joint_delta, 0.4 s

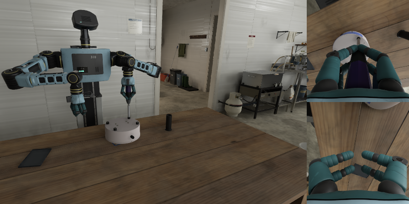R joints 69 39 -80 113 -106 93 -119, 411 -105 926, 0 0 -100, 98 20 0, 14, tips 19 -15 109, 19 15 109, -19 15 109, -19 -15 109. L joints 59 55 -55 126 -99 107 136, 386 193 1000, 0 -1 -100, 32 95 -1, 0, tips 20 7 128, 19 -7 129, -19 -6 129, -19 9 130. Torso joints 725. Base. Camera 1443 -146 1320, -86 42 -30, 43 90 2

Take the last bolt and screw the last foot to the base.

R500500500500500500500501t500500500i500500500m500500500r500500500 L499506503500503498495500t498489495i500521488m500519488r500477487 B500500500
